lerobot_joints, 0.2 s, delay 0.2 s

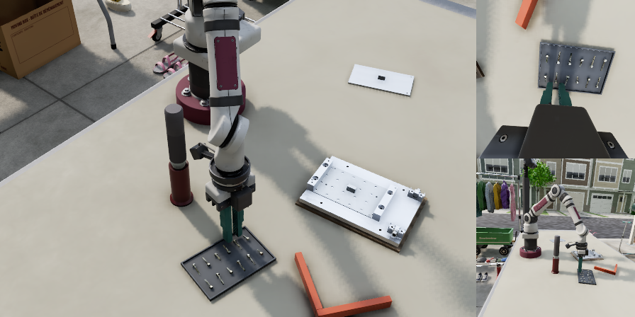R joints 44 45 100 -7 38 -43, 313 -295 27, 5 -1 -100, -22 -97 0, 12. Camera 716 -785 821, -45 57 -69, 77 63 1
{"j1.pos": 44.1, "j2.pos": 44.9, "j3.pos": 100.0, "j4.pos": -7.0, "j5.pos": 37.6, "j6.pos": -43.4, "grip.pos": 15}

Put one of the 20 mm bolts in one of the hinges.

{"j1.pos": 44.2, "j2.pos": 46.1, "j3.pos": 99.5, "j4.pos": -6.7, "j5.pos": 36.9, "j6.pos": -43.3, "grip.pos": 15}
